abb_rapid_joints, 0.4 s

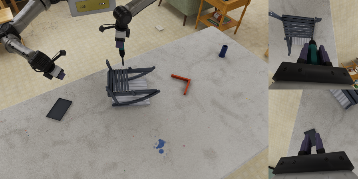R joints 74 46 -74 87 102 -96 85, 537 -258 259, -28 28 -92, 71 70 0, 16. L joints 115 31 -116 112 -69 63 -34, 458 90 334, -5 -15 -99, -97 26 1, 30. Torso joints 374. Base. Camera 1390 -57 1064, -62 15 -77, 26 97 -2
T_ROB_R: MoveAbsJ [74.1,46.3,-74.1,86.6,102.4,-95.8,85.4], vmax, fine, tool0;
T_ROB_R: g_MoveTo 16.1;
T_ROB_L: MoveAbsJ [115.3,31.3,-116.4,112.4,-68.5,63.2,-33.8], vmax, fine, tool0;
T_ROB_L: g_MoveTo 29.9;
Set_torso [374.3];
Set_base [0.0,0.0,0.0];

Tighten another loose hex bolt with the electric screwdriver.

T_ROB_R: MoveAbsJ [73.8,46.3,-74.2,86.5,102.2,-95.5,85.2], vmax, fine, tool0;
T_ROB_L: MoveAbsJ [114.2,31.2,-117.0,112.5,-69.9,62.1,-33.4], vmax, fine, tool0;
T_ROB_L: g_MoveTo 0.2;
Set_torso [378.1];
